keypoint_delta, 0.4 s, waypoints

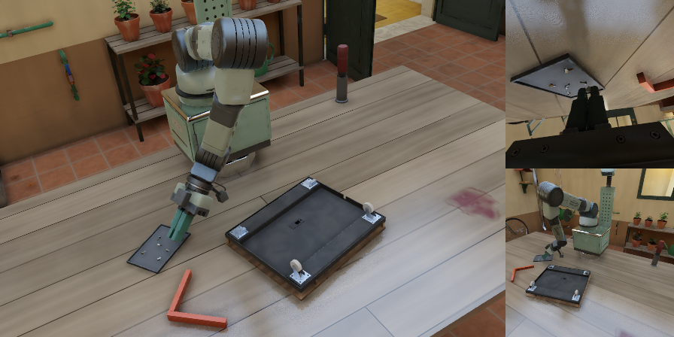R -267 825 885, -48 70 -52, 73 -1 -69, 6. Camera 869, -5 58 81, 100 9 0

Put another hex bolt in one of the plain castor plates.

R547436385575562570566562578
